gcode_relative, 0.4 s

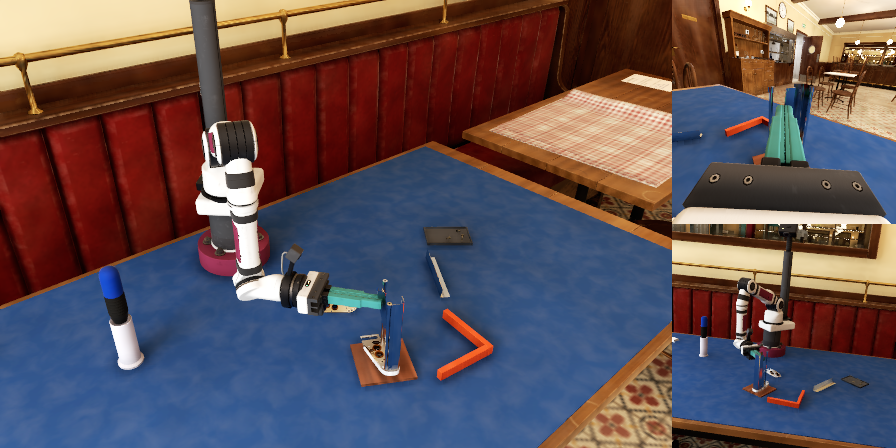R 350 -316 139, 99 -17 3, -17 -99 -2, 0. Camera 354 -1134 804, -8 85 -52, 100 9 0

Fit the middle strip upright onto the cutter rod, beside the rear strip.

G91 G1 X9.1 Y-2.5 Z1.4 A0.9 B4.0 C-0.1 S0.0
